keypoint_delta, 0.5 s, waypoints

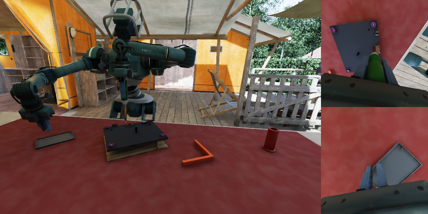R -542 316 645, -5 94 34, 100 2 9, 12. L -170 154 684, 1 100 1, -7 0 100, 34. Base. Camera 370, 1 30 95, 100 -2 0

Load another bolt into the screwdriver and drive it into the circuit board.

R500512498494501493492500503 L500499500502501467498500534 B500500500
